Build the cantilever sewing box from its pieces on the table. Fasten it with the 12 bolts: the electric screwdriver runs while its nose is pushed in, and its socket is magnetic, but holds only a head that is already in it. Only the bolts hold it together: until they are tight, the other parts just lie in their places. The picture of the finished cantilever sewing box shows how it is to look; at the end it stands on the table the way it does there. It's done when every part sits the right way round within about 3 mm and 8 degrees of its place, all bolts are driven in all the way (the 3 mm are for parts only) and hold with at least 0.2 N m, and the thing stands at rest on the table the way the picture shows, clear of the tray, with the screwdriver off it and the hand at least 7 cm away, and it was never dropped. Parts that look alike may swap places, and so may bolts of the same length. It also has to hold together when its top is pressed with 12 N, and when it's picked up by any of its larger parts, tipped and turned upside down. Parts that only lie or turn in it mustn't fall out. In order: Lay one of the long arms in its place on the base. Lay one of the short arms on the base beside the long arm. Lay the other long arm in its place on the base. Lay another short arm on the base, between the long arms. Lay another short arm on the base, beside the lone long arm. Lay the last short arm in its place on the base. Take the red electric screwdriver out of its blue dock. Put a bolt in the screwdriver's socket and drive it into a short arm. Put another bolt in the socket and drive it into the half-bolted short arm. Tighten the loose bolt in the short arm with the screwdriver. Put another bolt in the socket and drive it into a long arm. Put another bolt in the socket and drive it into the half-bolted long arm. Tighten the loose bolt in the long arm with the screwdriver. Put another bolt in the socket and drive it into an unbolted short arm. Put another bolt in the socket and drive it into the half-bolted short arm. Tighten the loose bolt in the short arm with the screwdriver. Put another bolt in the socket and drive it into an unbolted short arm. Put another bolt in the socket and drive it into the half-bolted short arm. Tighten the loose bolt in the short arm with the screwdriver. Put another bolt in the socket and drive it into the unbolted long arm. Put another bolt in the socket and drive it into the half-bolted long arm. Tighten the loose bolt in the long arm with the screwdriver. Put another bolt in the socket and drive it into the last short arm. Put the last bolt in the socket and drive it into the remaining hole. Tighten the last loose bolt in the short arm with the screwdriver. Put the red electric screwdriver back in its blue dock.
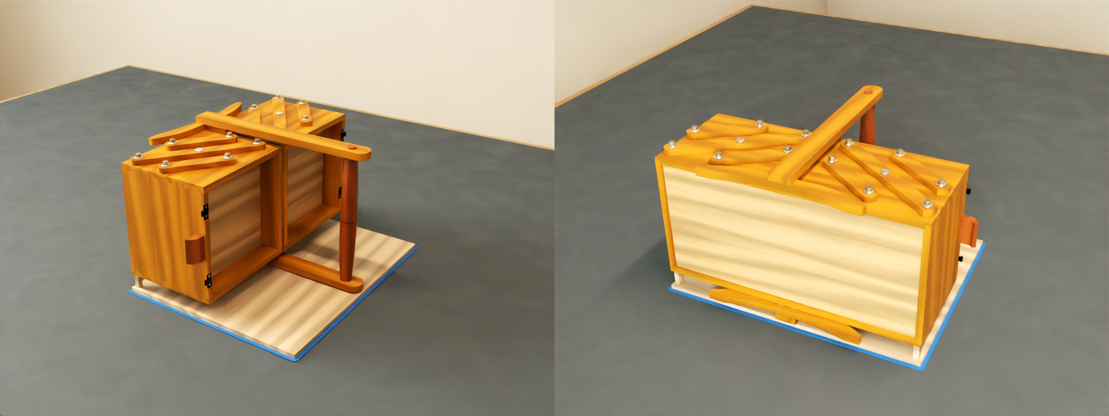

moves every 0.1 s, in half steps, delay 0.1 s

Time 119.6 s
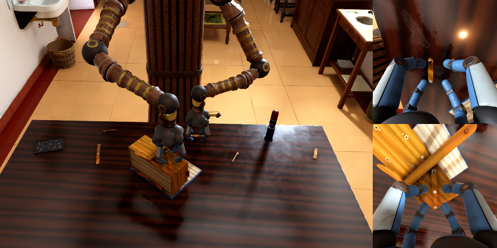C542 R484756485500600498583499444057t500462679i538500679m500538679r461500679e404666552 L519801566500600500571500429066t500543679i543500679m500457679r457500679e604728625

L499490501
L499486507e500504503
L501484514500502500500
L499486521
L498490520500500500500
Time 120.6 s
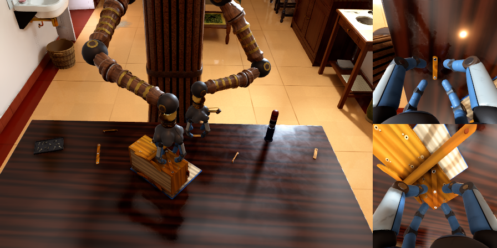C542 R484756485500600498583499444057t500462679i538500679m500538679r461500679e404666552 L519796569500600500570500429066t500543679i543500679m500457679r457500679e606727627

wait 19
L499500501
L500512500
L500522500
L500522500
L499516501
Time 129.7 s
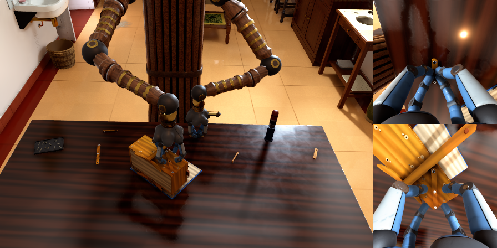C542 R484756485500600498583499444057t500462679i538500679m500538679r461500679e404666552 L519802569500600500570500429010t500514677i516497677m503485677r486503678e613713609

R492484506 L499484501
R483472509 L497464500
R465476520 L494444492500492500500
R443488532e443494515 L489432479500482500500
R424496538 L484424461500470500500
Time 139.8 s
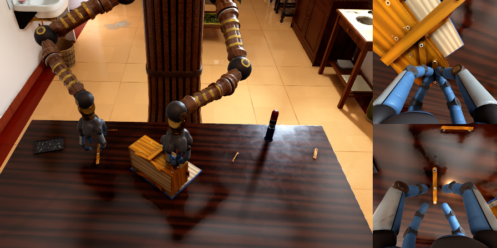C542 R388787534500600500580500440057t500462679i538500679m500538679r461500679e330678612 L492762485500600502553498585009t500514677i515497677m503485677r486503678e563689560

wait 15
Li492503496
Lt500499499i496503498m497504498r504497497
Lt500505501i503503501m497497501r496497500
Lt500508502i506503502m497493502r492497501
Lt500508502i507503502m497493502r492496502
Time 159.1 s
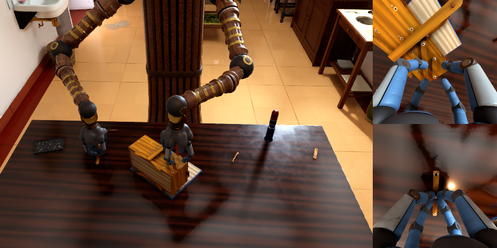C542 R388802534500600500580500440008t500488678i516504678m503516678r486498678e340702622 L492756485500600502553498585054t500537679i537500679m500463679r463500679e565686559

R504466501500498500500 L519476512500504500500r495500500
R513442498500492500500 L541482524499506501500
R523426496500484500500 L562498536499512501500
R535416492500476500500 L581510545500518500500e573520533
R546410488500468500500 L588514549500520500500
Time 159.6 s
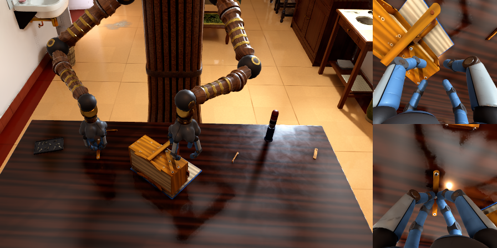C542 R391788533500600499585500447008t500488678i516504678m503516678r486498678e337698621 L502753491500600501559500581066t500543679i543500679m500457679r458500679e575688563

R552408485501462501500e494446442 L591518552500522500500
R552406485501458501500 L591522552503526500500e577518549
R549406485501454499500 L590528550503528500500
R549408485501452499500 L587534550500528500500
R553414484500452500500 L584540551500528500500e564516557
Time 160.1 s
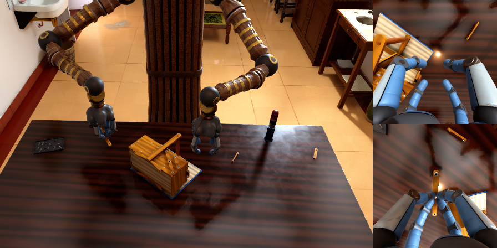C542 R404763528500600499599500483008t500488678i516504678m503516678r486498678e335683608 L527760504499600500577500564066t500543679i543500679m500457679r458500679e598694577

R563424479500452500500 L585544549501528499500
R577452473501452499500 L587546548501526499500
R594484469501452499500e555480417 L584548548500526500500
R601500468500454500500 L578548545500524500500e549504559
R601500468500456500500 L575544542501522499500
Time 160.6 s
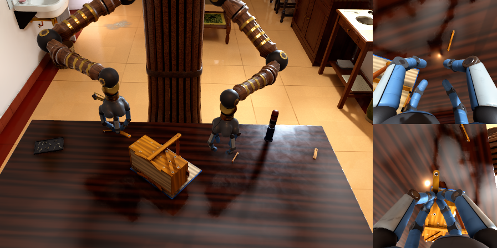C542 R425750521500600500596500530008t500488678i516504678m503515678r486498678e343672590 L550773518499600499591501542066t500543679i543500679m500457679r458500679e616699596

R597500472500460500500 L569536540501518499500
R590502477499464499500 L559532536500514500500
R578504477499470499500 L545530528500512500500
R566510479499478499500e559498457 L532528521500508500500
R546520485499484499500 L519526512500504500500
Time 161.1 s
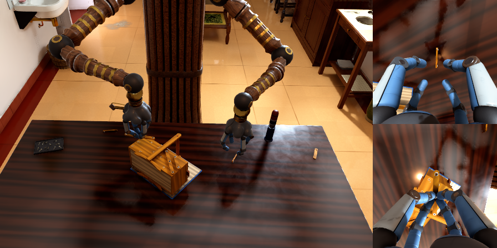C542 R450751514500600501580500560008t500488678i516504678m503515678r486498678e362671572 L566783527499600500596501528066t500543679i543500679m500457679r458500679e626700611

R525530493499490499500i489496494 L509522505
R508530500499496499500 L499512504
R501522501
R499510501
R497502503
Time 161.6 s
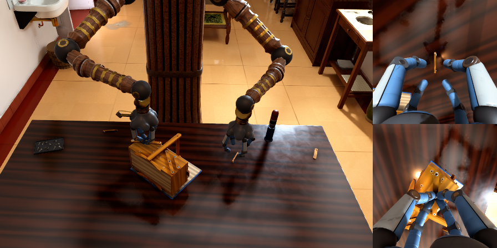C542 R456758512500600500576500565008t500488678i516504678m503515678r487498678e369673568 L568787528499600500596501527066t500543679i543500679m500457679r458500679e626701614

hold
hold
hold
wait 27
R499504499500496500500
R498510490499492501500
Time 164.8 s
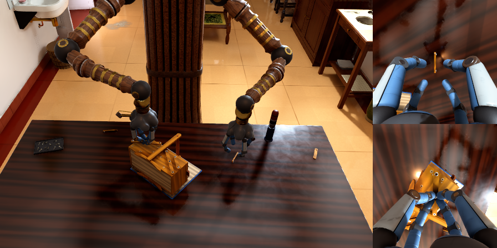C542 R456758512500600500576500565008t500488678i516504678m503515678r487498678e369674568 L568787528499600500596501527066t500543679i543500679m500457679r458500679e626701614

R497512489499494501500
R497510494
R499508499
hold
hold
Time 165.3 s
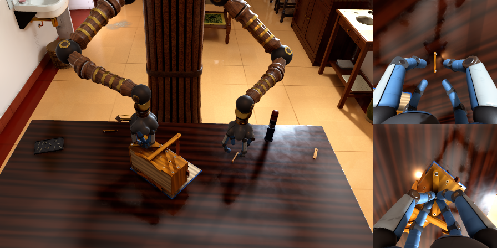C542 R455761509499600500573501568008t500488678i516504678m503515678r487498678e370675568 L568787528499600500596501527066t500543679i543500679m500457679r458500679e626701614

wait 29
R497500503
R497502503
R497504503
R499504501
hold
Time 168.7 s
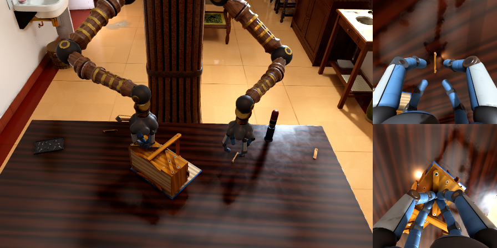C542 R455762509499600500573501568008t500488678i516504678m503515678r487498678e370675568 L568787528499600500596501527066t500543679i543500679m500457679r458500679e626701614

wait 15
Rt500506496m497490494r510503494
Rt500502498i494496497m497495497r505503497
Rt500496500i501496499m497501499r498503499
Rt500493501i504496501m497504501r494503501
Rt500493501m497505501r494503501
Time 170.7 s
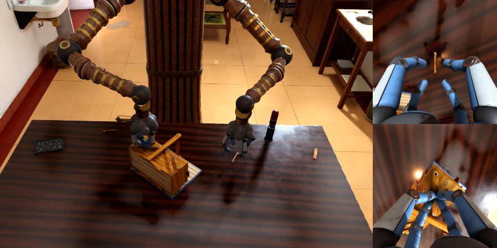C542 R455762509499600500573501568009t500487678i516503678m503515678r486497678e370675568 L568787528499600500596501527066t500543679i543500679m500457679r458500679e626701614

Ri504497501m498504501r495503501
Rt500499500i502499500m499502500r498501500
Ri501500500
R500496503i499501500m500499500r501499500
hold
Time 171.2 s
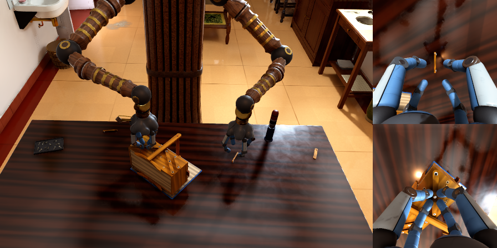C542 R455762509499600500573501568021t500480679i520500679m500520678r480501679e370675568 L568787528499600500596501527066t500543679i543500679m500457679r458500679e626701614

R497494503
R497492503
R499488501
R499486501
R499484501t500495500i505500500m500505500r495500500
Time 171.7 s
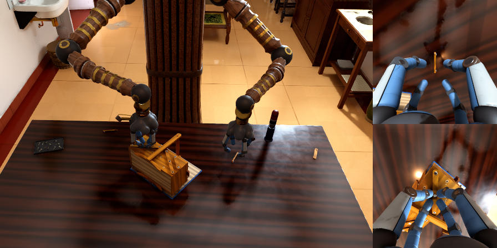C542 R455760509499600500573501568020t500480679i519500679m500519679r481500679e370674568 L568787528499600500596501527066t500543679i543500679m500457679r458500679e626701614

R499482501t500493500i508500500m500508500r492500500
R497480503t500497500i504500500m500505500r496500500
R497482503t500494500i507500500m500507500r493500500
R499486501t500491500i510500500m500510500r490500500e503488494
R499492501i509500500r491500500
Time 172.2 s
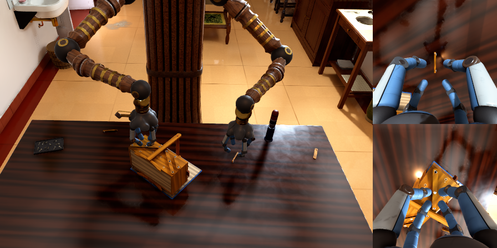C542 R455756509499600500574501568035t500472679i527500679m500527678r473500679e369673568 L568787528499600500596501527066t500543679i543500679m500457679r458500679e626701614

hold
hold
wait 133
L499504501
L496518504501502499500
L495532506
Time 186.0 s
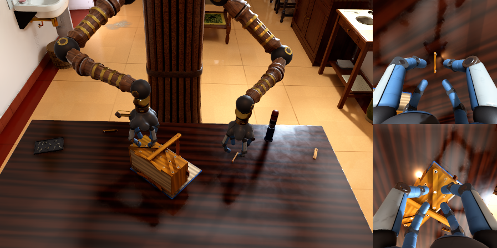C542 R455755509499600500573501568050t500466679i534500679m500535678r466500679e369671567 L568787528499600500596501527066t500543679i543500679m500457679r458500679e626702614

L493540507
L492540509
L493538507
L495530506
L496522504
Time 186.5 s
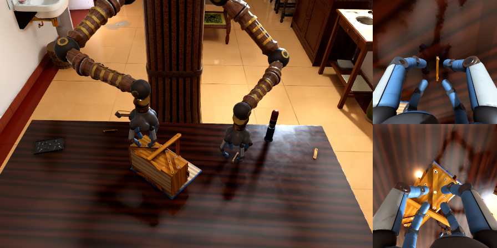C542 R455755509499600500573501568050t500466679i534500679m500535678r466500679e369671567 L566798529500600500597500526066t500543679i543500679m500457679r458500679e623706614

L497514503
L494506503
L493500505e498498490
L493496505
L495494506
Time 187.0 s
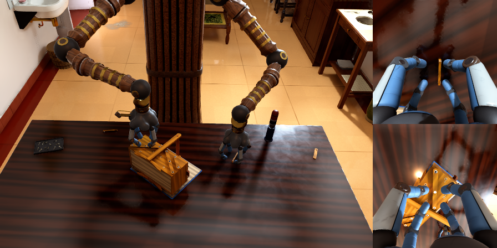C542 R455755509499600500573501568050t500466679i534500679m500535678r466500679e369671567 L565802530500600500597500526066t500543679i543500679m500457679r458500679e622707614

L495494506
L495496506
L493496505
L494494503
L494492503
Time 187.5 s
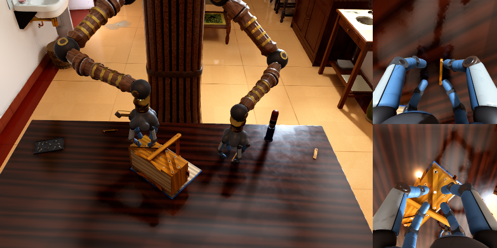C542 R455755509499600500573501568050t500466679i534500679m500535678r466500679e369671567 L564801531500600500597500526066t500543679i543500679m500457679r458500679e622707614

L493492505
L494490503
L499488501
L506484500
L511484497
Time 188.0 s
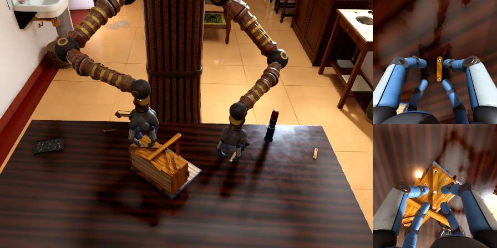C542 R455755509499600500573501568050t500466679i534500679m500535678r466500679e369671567 L563799531500600500597500526066t500543679i543500679m500457679r458500679e622707614

L515486492
L514490494
L508494497
hold
hold
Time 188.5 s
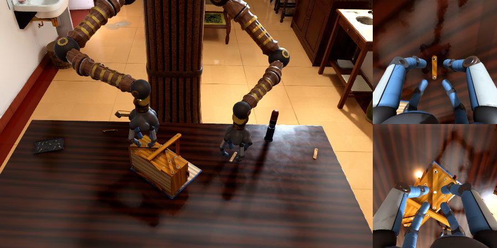C542 R455755509499600500573501568050t500466679i534500679m500535678r466500679e369671567 L566796529500600500597500526066t500543679i543500679m500457679r458500679e624705614

hold
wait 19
L497502500
L493514499
L493524499
L496522499
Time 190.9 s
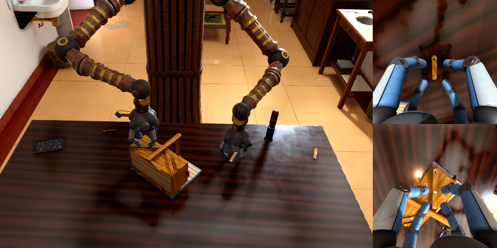C542 R455755509499600500573501568050t500466679i534500679m500535678r466500679e369671567 L565799529500600500597500526066t500543679i543500679m500457679r458500679e623706613

L497516500
hold
hold
L500498503
hold
hold
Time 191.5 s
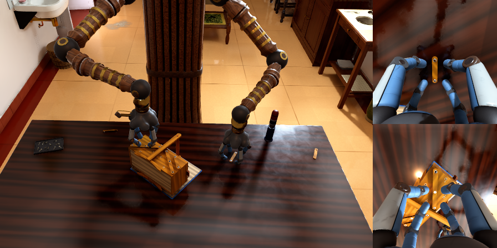C542 R455755509499600500573501568050t500466679i534500679m500535678r466500679e369671567 L565802528500600500597500526066t500543679i543500679m500457679r458500679e621707613

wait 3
L499500501
L499502501
L499502501
Lt500495500i495500500m500505500r505500500
L500502503500498500500
Lt500495500i495500500m500505500
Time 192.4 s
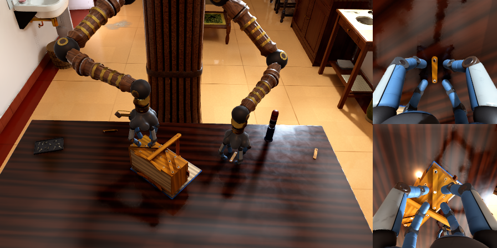C542 R455755509499600500573501568050t500466679i534500679m500535678r466500679e369671567 L565802528500600500596500526061t500540679i540500679m500459679r459500679e621707613

Lt500495500i495500500m500505500r506500500
Lt500495500i495500500m500505500
Lt500495500i495500500m500505500r507500499
Lt500495500i495500500m500505500r507500499
Lt500495500i495500500m500505500r507500499
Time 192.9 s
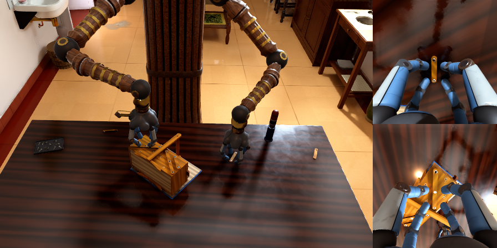C542 R455755509499600500573501568050t500466679i534500679m500535678r466500679e369671567 L565802528500600499596500527046t500532679i533500679m500467679r462500680e621707614

Lt500495500i495500500m500505500r506500499
Lt500495500i495500500m500505500r506500500
L499502501t500495500i495500500m500505500r505500500
Lt500495500i494500500m500506500r505500500
Lt500495500i494499500m500506500r506500500
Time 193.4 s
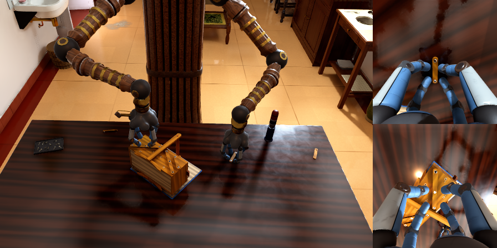C542 R455755510499600500573501568050t500466679i534500679m500535678r466500679e369671567 L565802529500600500596500527031t500524679i529501680m500474679r470500679e621707613

Lt500495500i493499499m500506500r506500500
L501502499t500495500i492499499m500506500r506500500
Lt500495500i492499499m500506500r506500500
Lt500499499i493500499m500501499r506500499
Lt500501499i494500499r506500499
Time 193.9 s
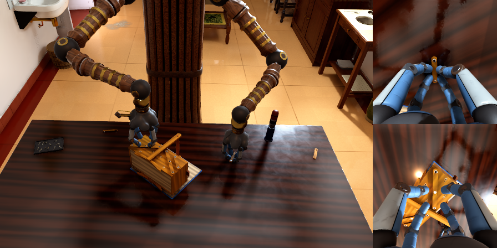C542 R455755509499600500573501568050t500466679i534500679m500535678r466500679e369671567 L565802528500600500596500527016t500517679i521500679m501481680r479500679e621707613

Li499500499r506500499
Lt500498500i497501499m499503499r501500499
Lt500495498i493501496m499508497r505500497
Lt500495498i491501496m499509496r506500496
Lt500496498i492501496
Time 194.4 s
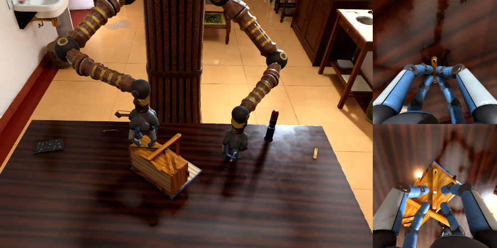C542 R455755509499600500573501568050t500466679i534500679m500535678r466500679e369671567 L565802528500600500596500527013t500516678i518499678m501483678r483501678e621707613

Lt500496498i492501496m499508496r507499496
Lt500496498i491501495m499509495r508498496
Lt500495498i490502495m499510495r509498496e445578545
Li490502495m498510495r509498496
Lt500495497r508497495
hold
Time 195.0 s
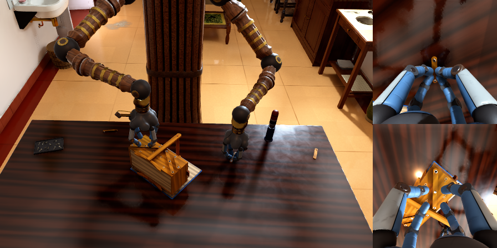C542 R455755509499600500573501568050t500466679i534500679m500535678r466500679e369671567 L565802528499600500596501527009t500514677i516497677m502485677r485503677e615716619

hold
hold
hold
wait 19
R497492503t500495500i505500500m500505500r495500500 L497494503
R492478509t500492500i508500500m500508500r492500500 L497478503
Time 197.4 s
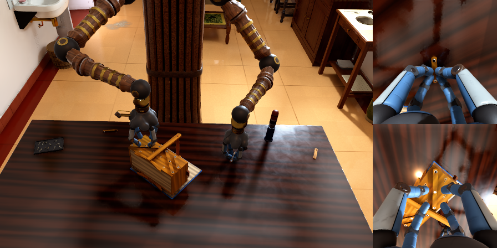C542 R455755509499600500573501568050t500465679i535500679m500535678r465500679e369671567 L565802528500600500596500527009t500514677i515497677m502485677r485503677e615717619

R482472522501498499500t500493500 L494460497
R465482541 L483444492500496500500
R448494556500498500500 L464438486500492500500
R438498568500496500500e437498548 L444436478500488500500
R434498575500496500500 L432440470501486499500
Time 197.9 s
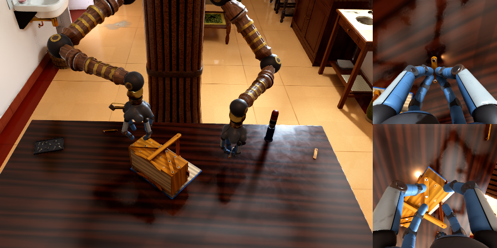C542 R447751519500600499572501569066t500458679i542500679m500543679r458500679e360670573 L560789525500600500595500531009t500514677i515497678m502485677r485503677e615715616

R431496578500496500500 L428440466501484499500
R432502576503496500500 L428440466500482500500
R435518573503496500500 L427438467499480501500e461484434
R440534570503494500500e452508564 L427438467499478501500
R442544569501494501500 L429440467500478500500
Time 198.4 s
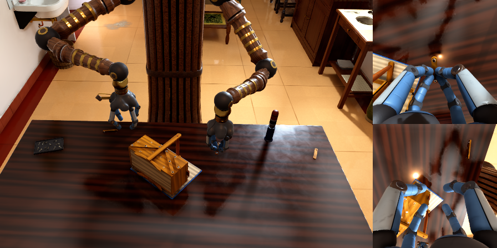C542 R428754539501600499569500572066t500458679i542500679m500543679r458500679e341671592 L540772516500600500588500547009t500514677i515497677m502485677r485503677e605712599

R442548566501494501500 L429442467500478500500
R442550566 L429440467499478499500
R443550567500496500500 L428438469499478499500e454460432
R445550569500494500500 L428440469499478501500e462442429
R446548567 L428448466499478501500
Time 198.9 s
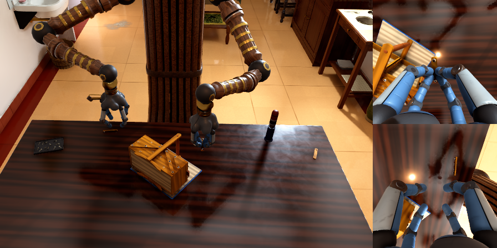C542 R412768557500600500565500576066t500458679i542500679m500543679r458500679e329674613 L520756506501600500576499565009t500514677i515497677m502485677r485503677e592705581

R450546563501496501500 L424470462499480501500
R453544557 L418490459499480501500e423474451
R457538550500498500500 L416500458499480501500
R465534544500498500500 L418500456499482501500
R473530535 L421502462497484500500
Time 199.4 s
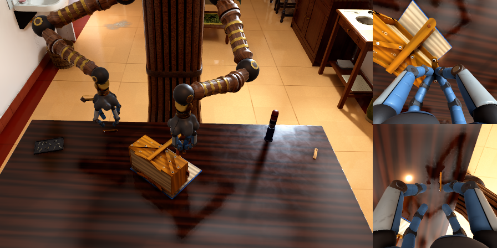C542 R398780573500600500563500578066t500458679i542500679m500543679r458500679e322674632 L497751495501600501561499579009t500514677i515497677m502485677r485503677e574695566

R481526523500498500500 L429502465497486500500
R491522513 L439506471497490500500
R499518507 L454514479496492502500e447482484
L474526487496494502500
L490532493
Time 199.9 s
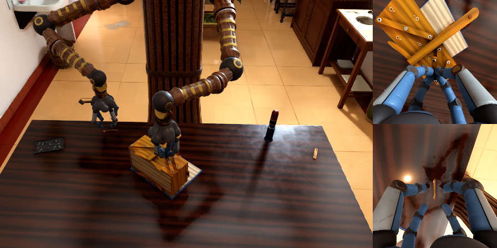C542 R394787577501600500562500578066t500458679i542500679m500543679r458500679e321675638 L479753486501600501552499585009t500514677i515497677m502485677r485503677e554689559

L500528500
L501516501499500501500
hold
L503500503
hold
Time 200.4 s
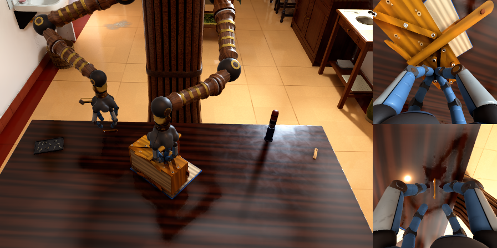C542 R395787577501600500562500578066t500458679i542500679m500543679r458500679e321675638 L478758485501600500551500586009t500514677i515497677m502485677r485503677e551690560

hold
hold
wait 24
L497502500501504501500
L491508498504510501500
L490512499504508501500
